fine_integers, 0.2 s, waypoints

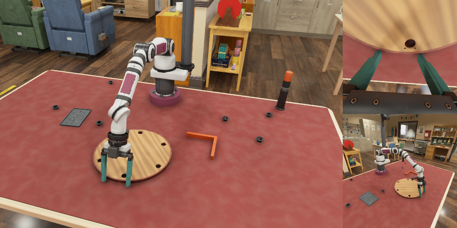R 633 11 19, 34 1 -94, -2 100 0, 80. Camera 1225 368 724, -81 -22 -54, -27 96 1
63300,1131,1888,-207,27939,99,8000

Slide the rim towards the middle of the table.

63248,1119,1735,-194,27932,95,8000
